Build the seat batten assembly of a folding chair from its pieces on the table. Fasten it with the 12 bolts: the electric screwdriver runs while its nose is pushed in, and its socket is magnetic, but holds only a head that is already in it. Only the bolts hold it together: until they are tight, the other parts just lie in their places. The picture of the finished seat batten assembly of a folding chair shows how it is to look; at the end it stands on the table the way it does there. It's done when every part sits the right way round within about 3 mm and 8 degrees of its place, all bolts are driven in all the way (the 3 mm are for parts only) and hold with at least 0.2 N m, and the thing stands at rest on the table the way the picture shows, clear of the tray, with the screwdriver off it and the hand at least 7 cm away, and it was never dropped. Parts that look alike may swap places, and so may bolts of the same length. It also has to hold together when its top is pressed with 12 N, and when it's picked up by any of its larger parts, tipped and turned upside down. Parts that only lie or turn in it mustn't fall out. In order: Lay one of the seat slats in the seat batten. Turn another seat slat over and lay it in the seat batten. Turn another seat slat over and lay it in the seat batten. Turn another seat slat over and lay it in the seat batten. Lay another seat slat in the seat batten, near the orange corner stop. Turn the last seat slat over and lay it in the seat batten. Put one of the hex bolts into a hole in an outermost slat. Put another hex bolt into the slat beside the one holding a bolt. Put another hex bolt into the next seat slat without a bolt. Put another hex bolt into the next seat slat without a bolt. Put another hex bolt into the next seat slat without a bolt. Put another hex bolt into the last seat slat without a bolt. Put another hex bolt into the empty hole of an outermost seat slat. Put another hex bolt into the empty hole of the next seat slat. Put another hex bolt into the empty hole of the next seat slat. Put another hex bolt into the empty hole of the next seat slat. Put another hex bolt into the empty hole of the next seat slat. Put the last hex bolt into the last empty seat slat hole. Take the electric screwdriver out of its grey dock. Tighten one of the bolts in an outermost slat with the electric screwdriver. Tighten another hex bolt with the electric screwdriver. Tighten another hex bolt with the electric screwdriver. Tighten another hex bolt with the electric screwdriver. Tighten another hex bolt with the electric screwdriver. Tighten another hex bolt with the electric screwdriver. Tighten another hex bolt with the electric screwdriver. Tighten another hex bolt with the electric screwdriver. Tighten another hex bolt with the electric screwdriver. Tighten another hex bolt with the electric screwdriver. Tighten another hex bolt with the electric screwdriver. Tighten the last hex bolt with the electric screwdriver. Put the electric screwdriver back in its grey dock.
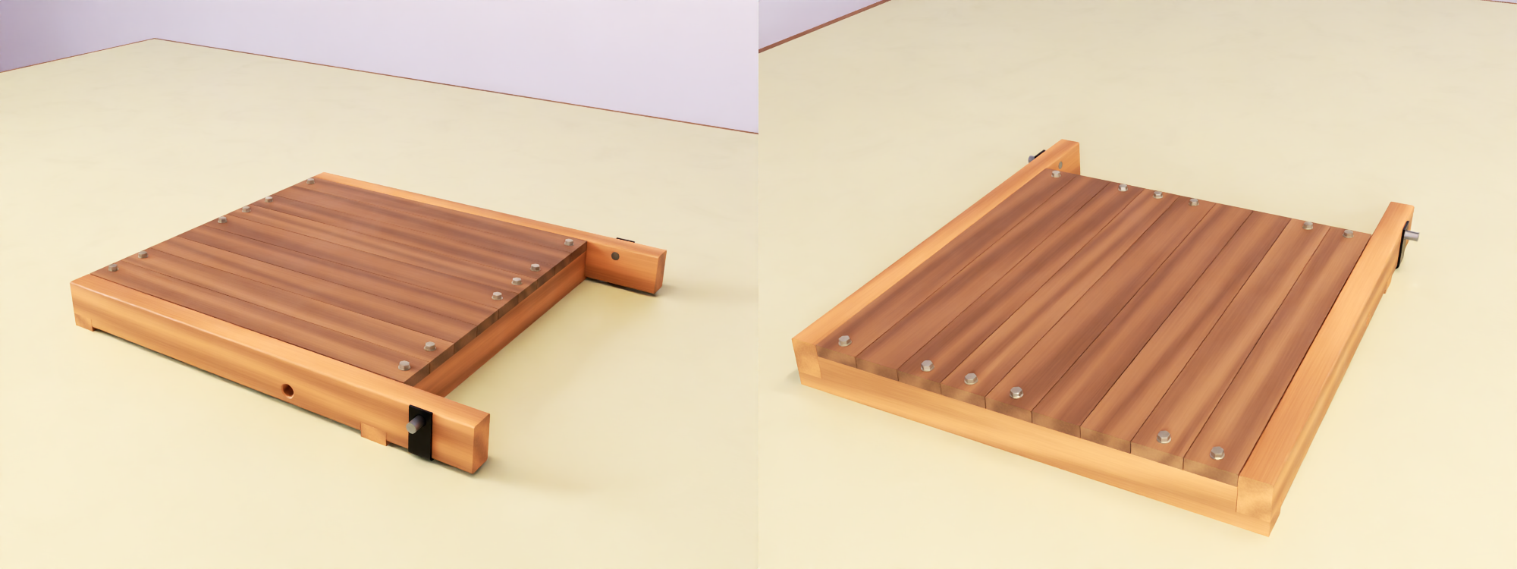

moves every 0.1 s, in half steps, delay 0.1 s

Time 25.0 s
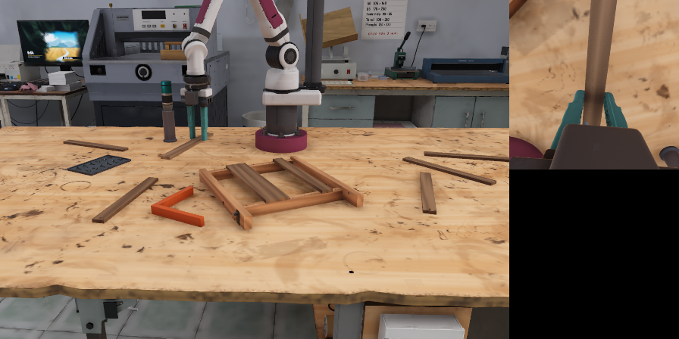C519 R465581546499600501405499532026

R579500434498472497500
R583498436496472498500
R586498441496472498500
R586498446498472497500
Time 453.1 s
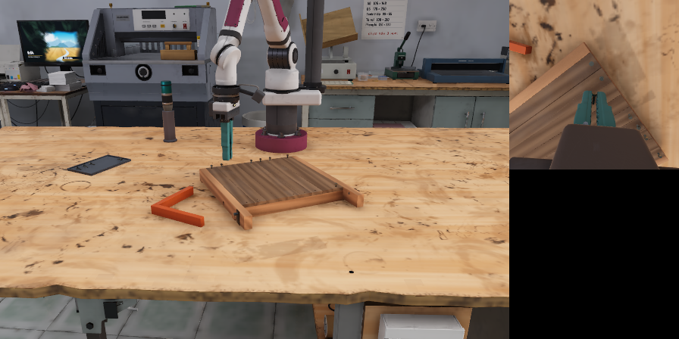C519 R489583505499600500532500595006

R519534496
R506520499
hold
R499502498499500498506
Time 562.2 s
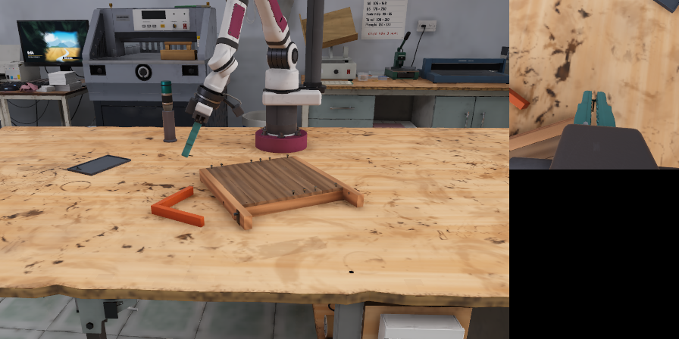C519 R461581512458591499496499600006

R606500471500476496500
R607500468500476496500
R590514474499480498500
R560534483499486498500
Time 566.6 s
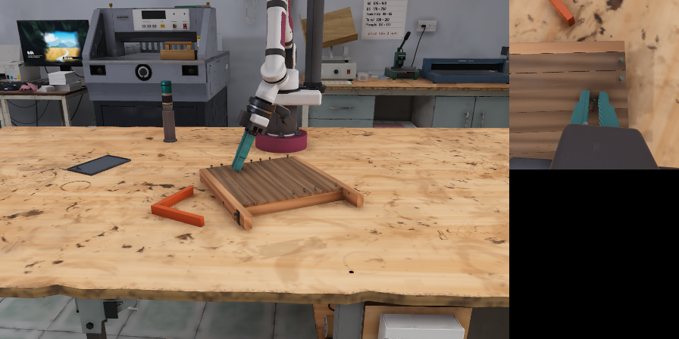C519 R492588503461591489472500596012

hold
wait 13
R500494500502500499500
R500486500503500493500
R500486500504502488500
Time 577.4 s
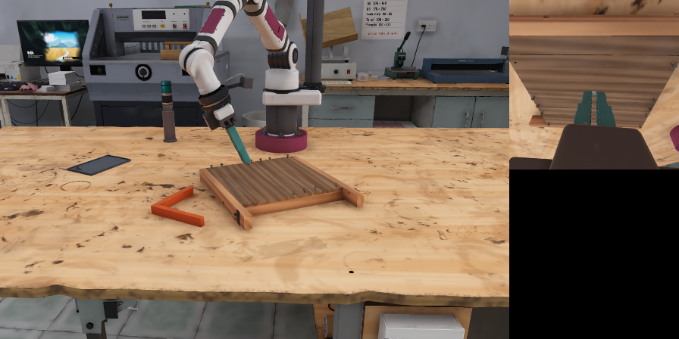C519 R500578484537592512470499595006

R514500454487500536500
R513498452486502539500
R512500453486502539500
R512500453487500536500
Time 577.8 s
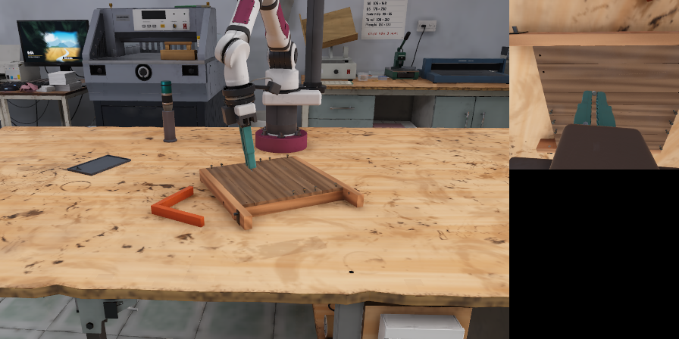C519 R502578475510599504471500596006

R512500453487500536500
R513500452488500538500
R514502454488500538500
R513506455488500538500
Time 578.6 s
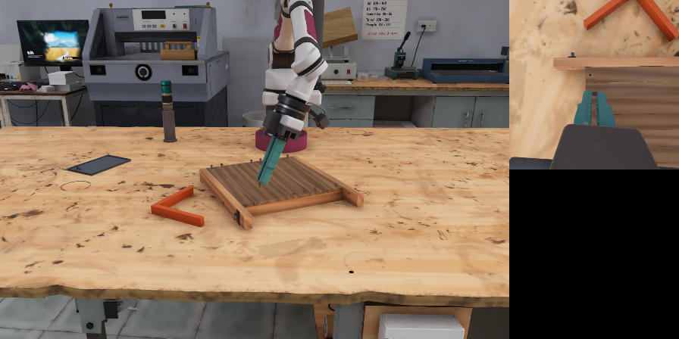C519 R508580456461591487471501596006

R499516498
hold
hold
hold
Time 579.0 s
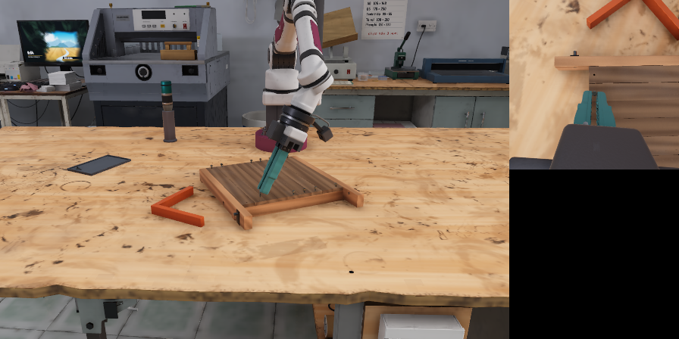C519 R508584455458590486471501596006

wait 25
R500502500
R498506501
R498508501
R500508500
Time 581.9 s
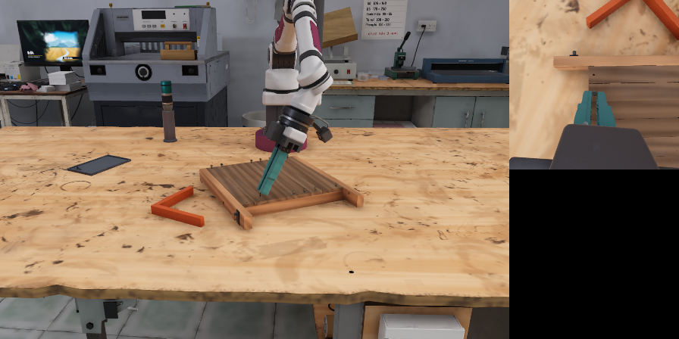C519 R508585455458590486471501596006

R499506498
hold
R497502499
R497502499
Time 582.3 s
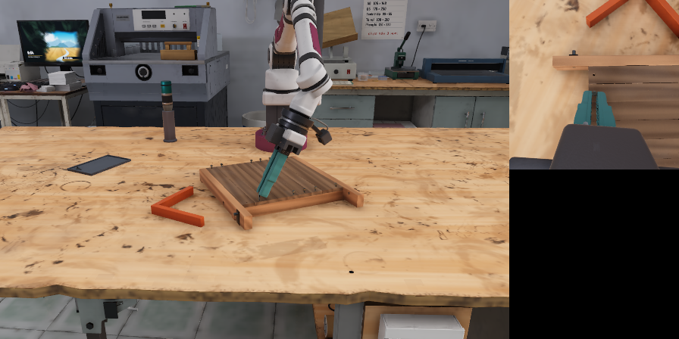C519 R508586455458590486471501596006

R497504499
hold
R500504500
hold
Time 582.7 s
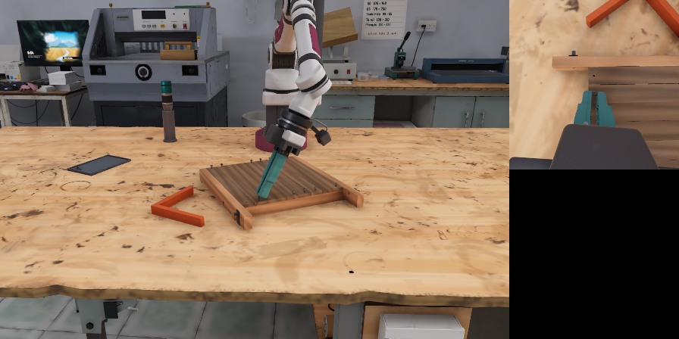C519 R507586455458590486471501596006

hold
hold
hold
hold
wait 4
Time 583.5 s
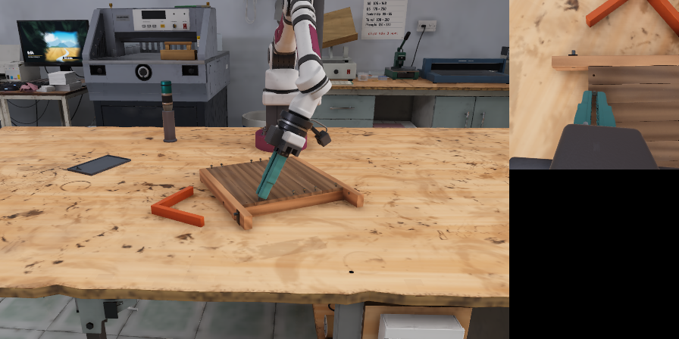C519 R507587455458590486471501596006

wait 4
R500502500
R500504500
R500506500
R500506500
R500506500
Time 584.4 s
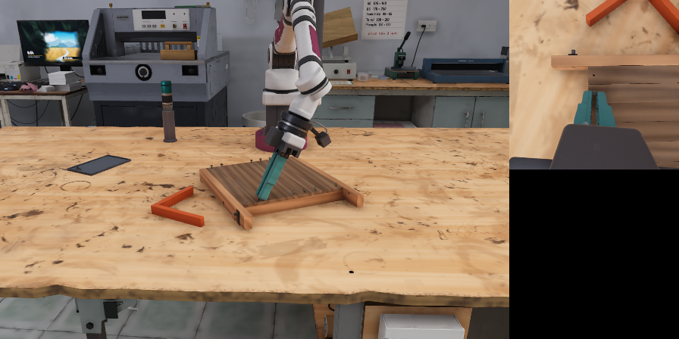C519 R507587455458590486471501596006

hold
hold
hold
hold
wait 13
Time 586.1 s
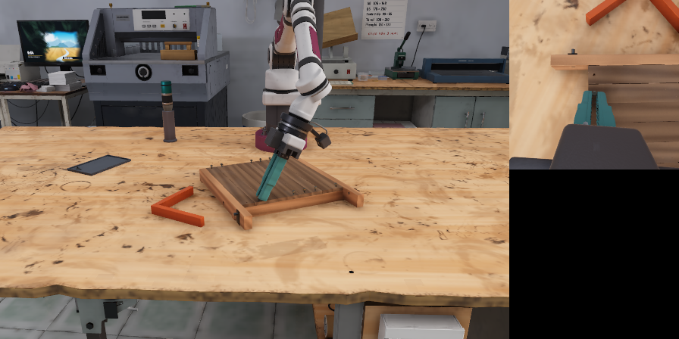C519 R507588455458590486471501596006

hold
hold
hold
hold
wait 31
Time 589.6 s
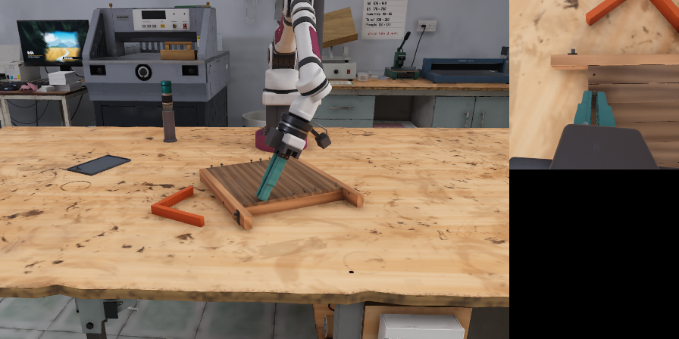C519 R507588455458590486471501596006

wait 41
R500502500500500500506
R500500500
R498488501
R497468502
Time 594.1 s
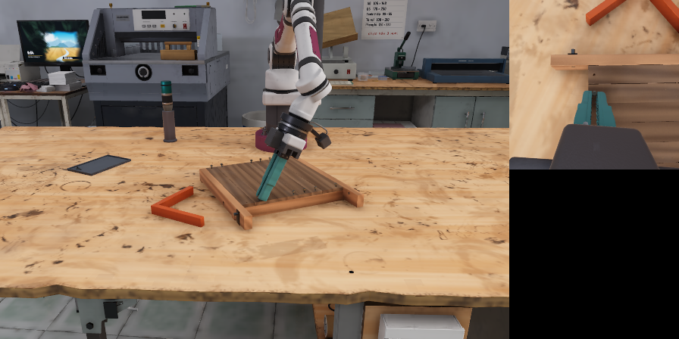C519 R507588455458590486471501596007

R478462513500504500500
R444476531501510502500
R420490546500514504500
R410496552500516504500
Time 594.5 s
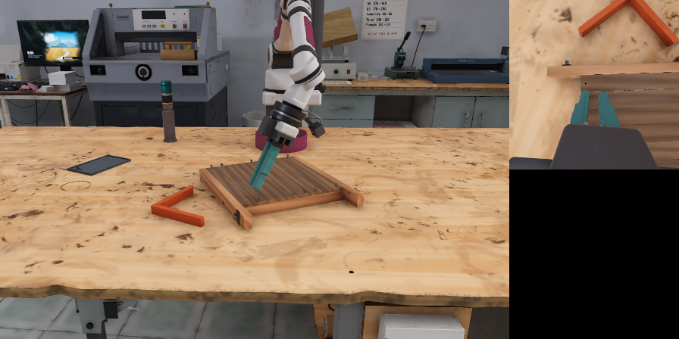C519 R502582458457590487474501596012

R406500554500518504500
R406502557500518504500
R406500557500518504500
R405500555500518504500
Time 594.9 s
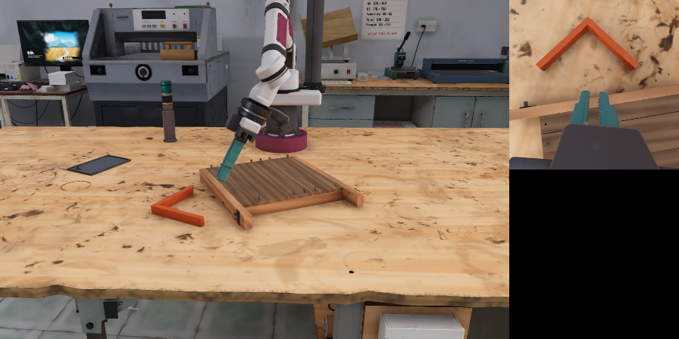C519 R483582469454589492485501599012

R405500555500518504500
R405502555502518503500
R406502554503516505500
R406500554501516506500
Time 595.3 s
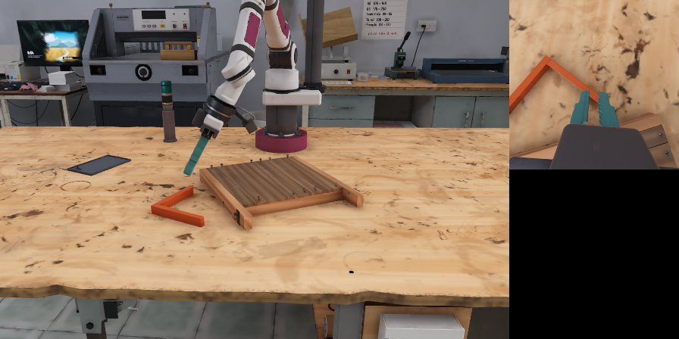C519 R463582481452588498498501600012

R406500557501518506500
R406500557500518504500
R405500555500518504500
R404500553503518505500
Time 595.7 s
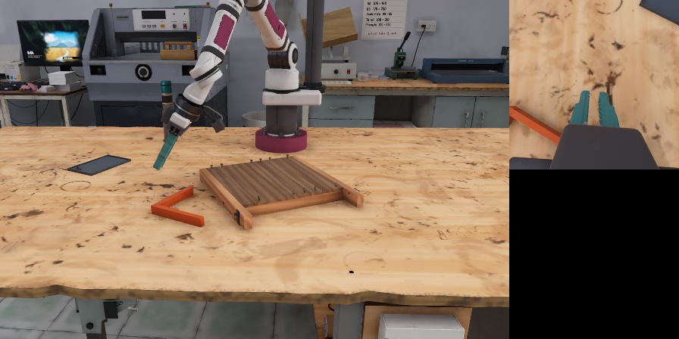C519 R443582492450587504510501600012

R406500554503516505500
R405500555501516506500
R405502555501516506500
R405500555501518506500
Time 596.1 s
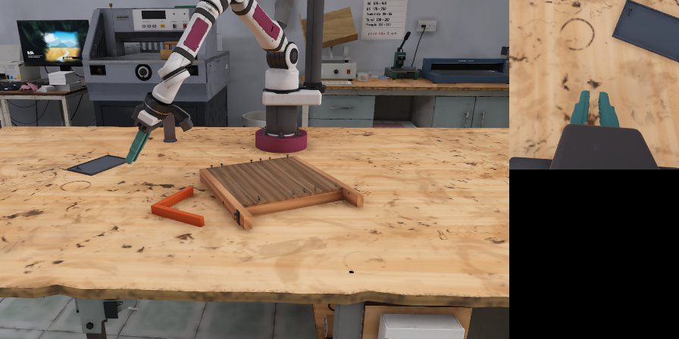C519 R424582504449585511522500598012

R405500555503518505500
R406500554502516503500
R406500554500516504500
R405500555501516506500
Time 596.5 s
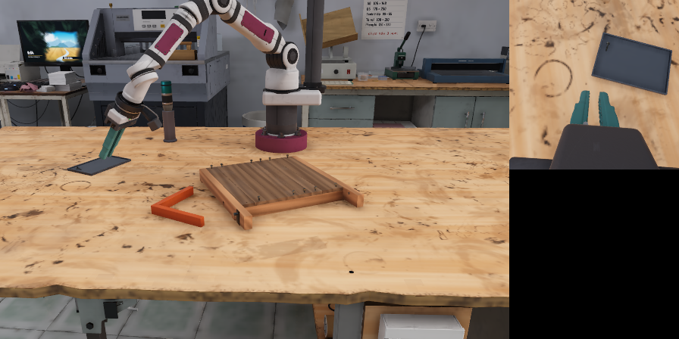C519 R404582515449584519534499594012

R407508551501516506500
R417524545503514505500
R439536534502508503500
R465540519
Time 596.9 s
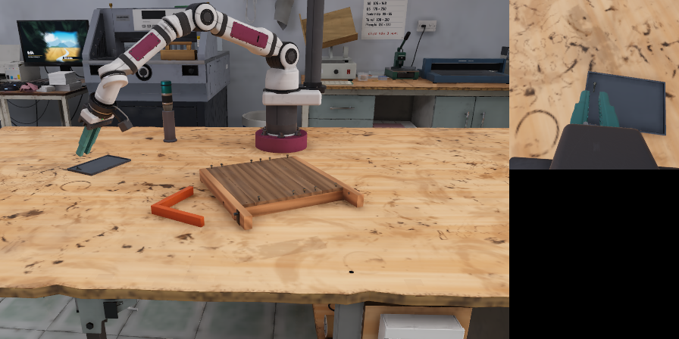C519 R386584526450583526545499589012

R484532508499500503500
R494516501
hold
hold
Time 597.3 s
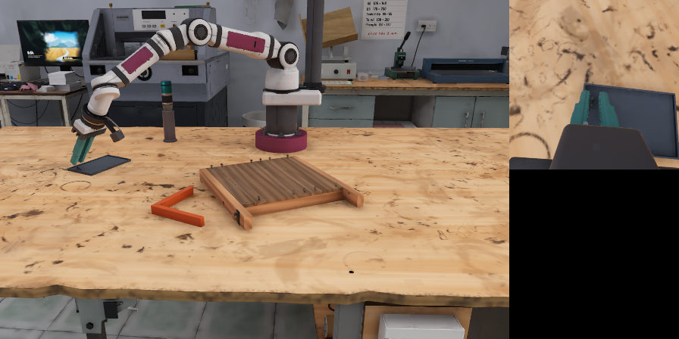C519 R381591529450582526546499589012

hold
hold
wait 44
R498504501500502500500
R492514502500504500500
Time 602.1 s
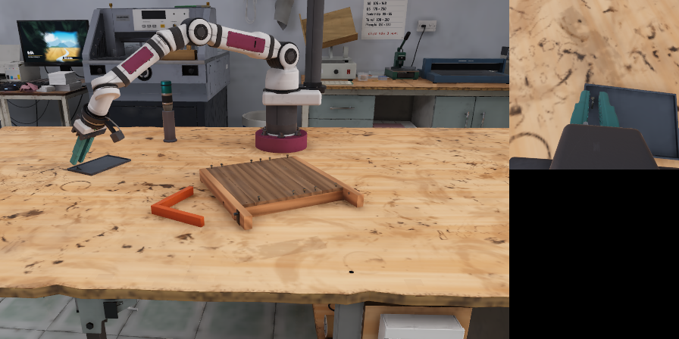C519 R381590528449582526546500589012

R491518505500508500500
R496514505500514500500
R500506504501518502500
R501502506501520502500
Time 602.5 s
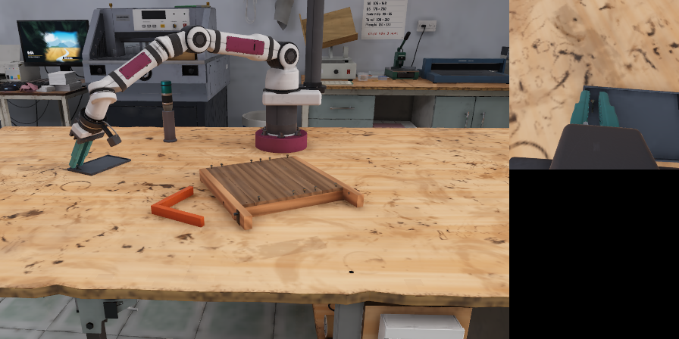C519 R380593529451582529551500586012

R503500505500522500500
R503500505500520500500
R502502503500516500500
R501504502500510500500
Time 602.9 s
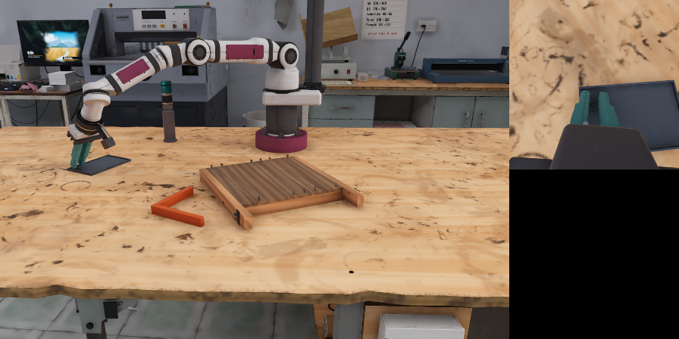C519 R380593530456582536563500577012

R500506500
R500508500500502500500
R500506500
R500504500
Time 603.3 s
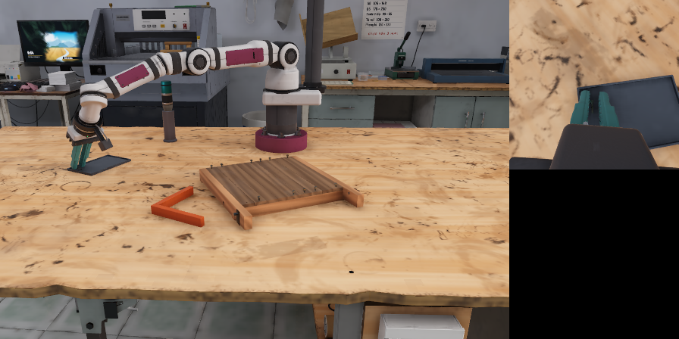C519 R381595530458582538567500574012

R500502500501500502497
hold
hold
R500502500499500498497
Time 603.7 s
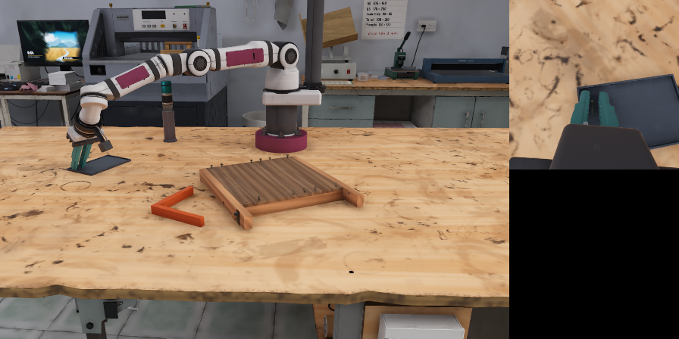C519 R381595530458582539567500574009

hold
hold
hold
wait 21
R501490502
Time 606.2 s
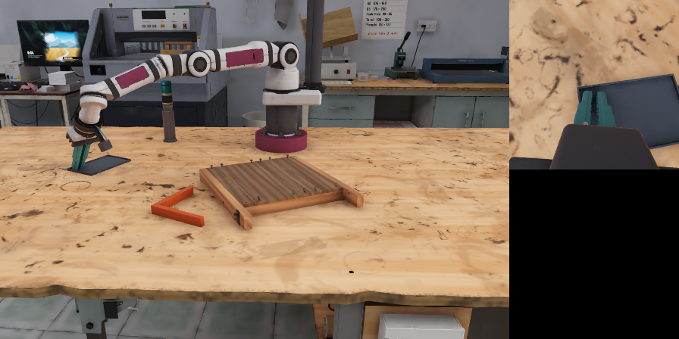C519 R380595530458582539567500574006

R501472502
R508452498500498500500
R526444493500496500500
R551456488500494500500
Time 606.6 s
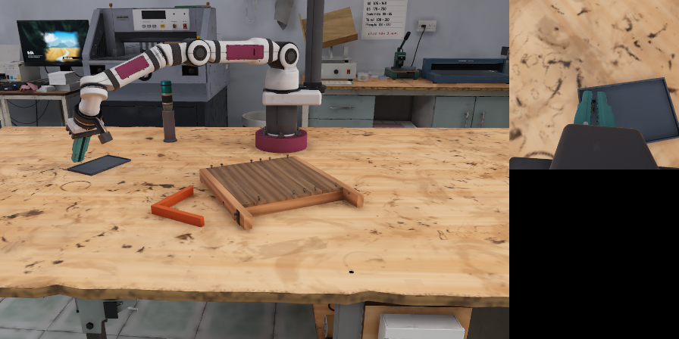C519 R382588530457582538567500575006

R575476481500490500500
R592490478502488499500
R601496477502488499500
R602498476501488497500
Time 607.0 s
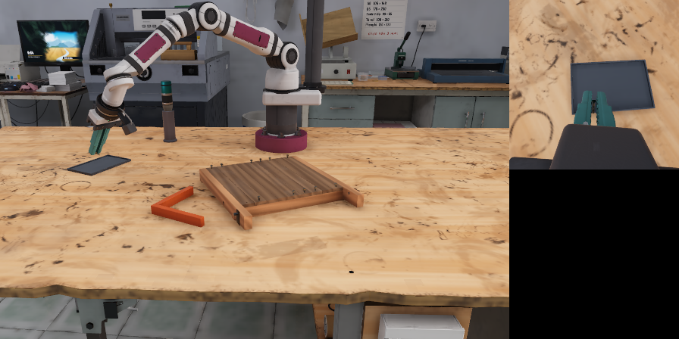C519 R398583526454581535560500580006

R601498474501488497500
R603498473501488497500
R604498475501488497500
R602498476501488497500
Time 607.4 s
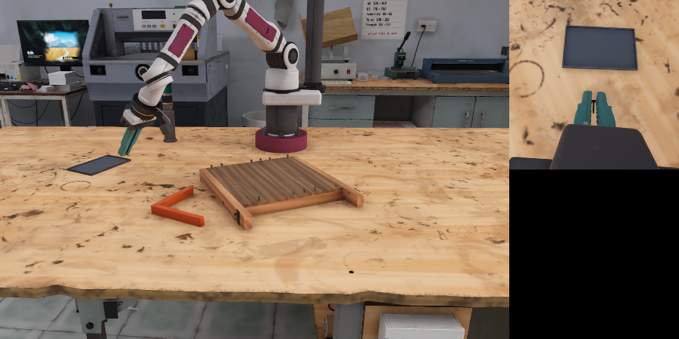C519 R419582521451581530552500585006

R601500474501488497500
R601500474501488497500
R601498474501488497500
R601498474499488498500
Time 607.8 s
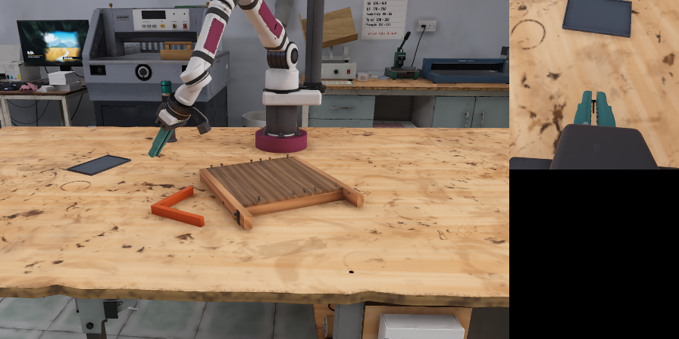C519 R440582516448582525544500590006

R601498474499488498500
R601498474501486497500
R601498474501486497500
R601500474502488499500
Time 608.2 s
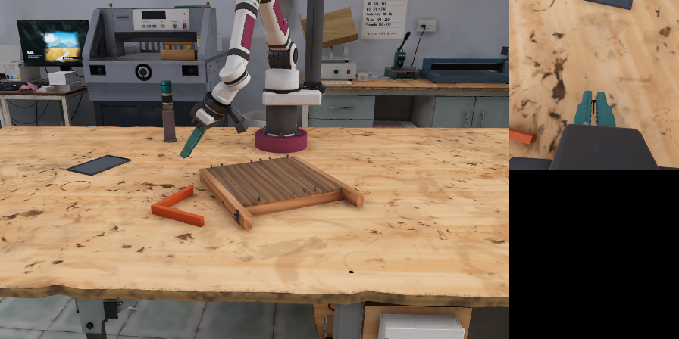C519 R461581511446582520535500594006

R601500474502488499500
R601500474501488497500
R601500474501486497500
R582514477501490497500
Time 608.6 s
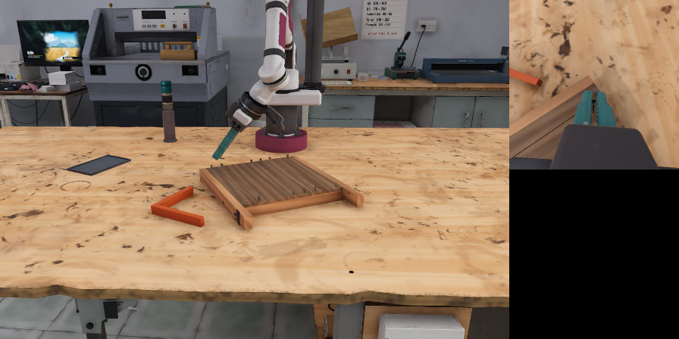C519 R482581505444581515526500597006

R552534485499494498500
R525538492
R510528497
R503516498
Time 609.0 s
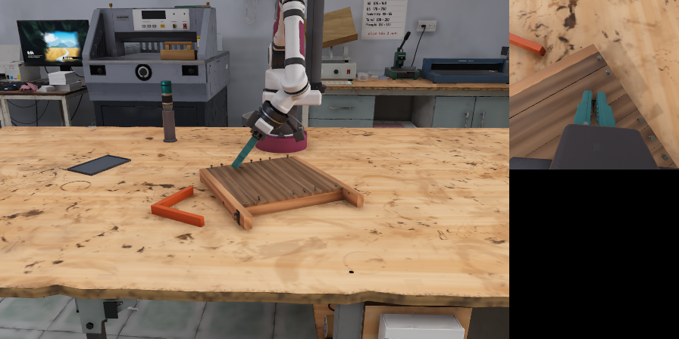C519 R492586503443581513522500598006

R502506499501498497506
hold
hold
R499502498
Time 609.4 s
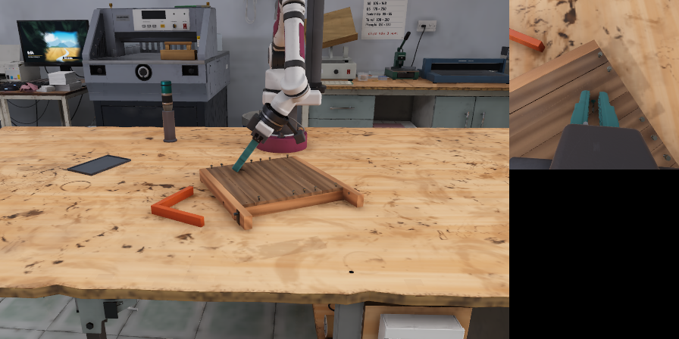C519 R492587503444582513521499598012

hold
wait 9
R500492500498500497500
R500484500497500490500
R500486500497500479500
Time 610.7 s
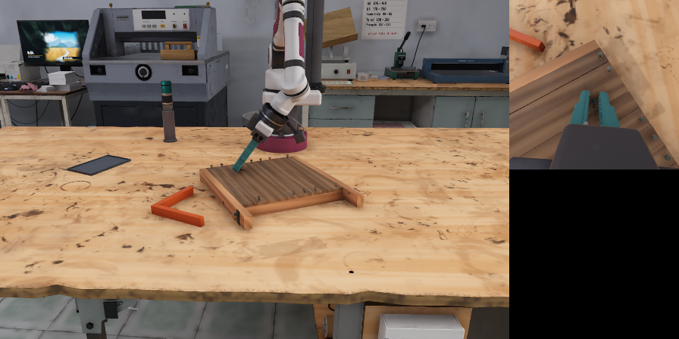C519 R492587503445583512521500598012

R500494500495500468500
R502498499493498465500
R502498499493498465500
R500498500492498463500
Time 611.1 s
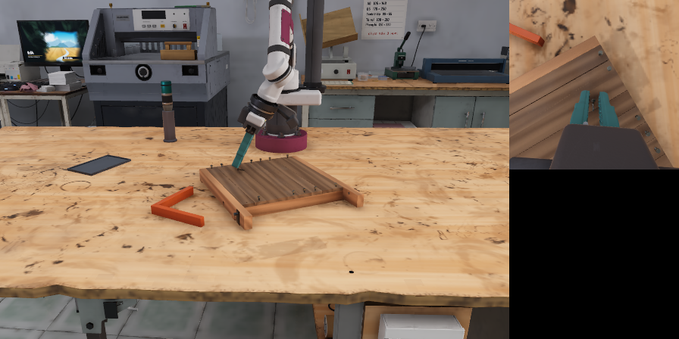C519 R492585503462592509521499598012

R500498500492500463500
R500498500493500465500
R502498499493498465500
R502498499493498465500
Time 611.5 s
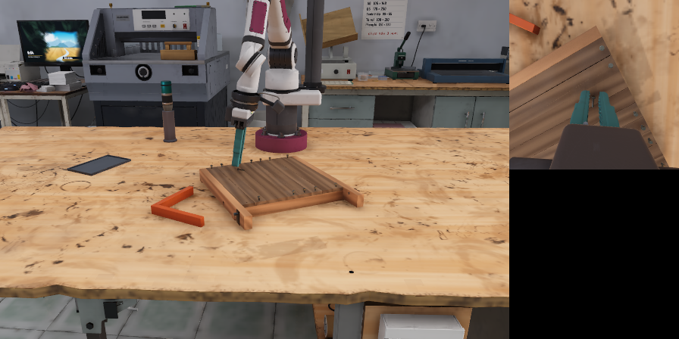C519 R493585503488599503520499598012

R502500499493498465500
R500500500495498464500
R500498500495498464500
R502498499492498463500
